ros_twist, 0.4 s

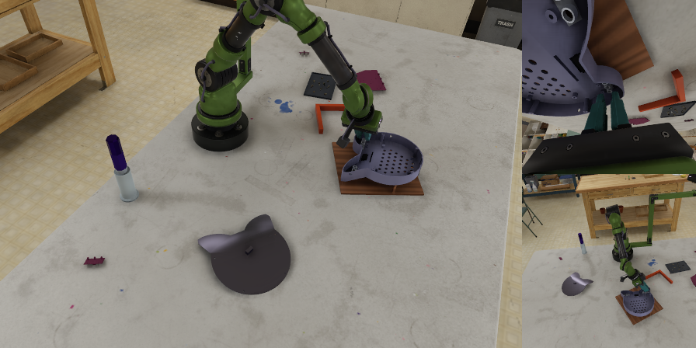R 403 121 63, 8 53 -85, -100 4 -7, 13. Camera 542 -841 811, -31 64 -70, 90 44 1

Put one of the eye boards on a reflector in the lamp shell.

twist: {linear: {x: 0.002, y: 0.000, z: 0.042}, angular: {x: -0.55, y: 0.14, z: -0.02}}
gripper: {position: 0.024}
